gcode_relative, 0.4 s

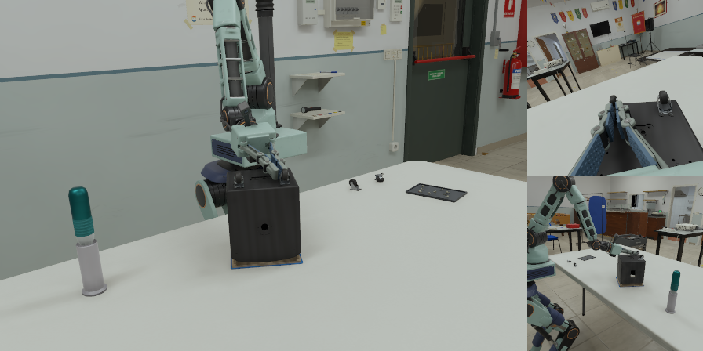R 550 -308 954, 93 -24 -27, -25 -97 1, 6. Base. Camera 1296 -863 1216, -79 55 -28, 58 81 -5

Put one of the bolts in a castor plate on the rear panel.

G91 G1 X-1.2 Y-1.3 Z-0.3 A0.0 B0.0 C0.0 S0.0
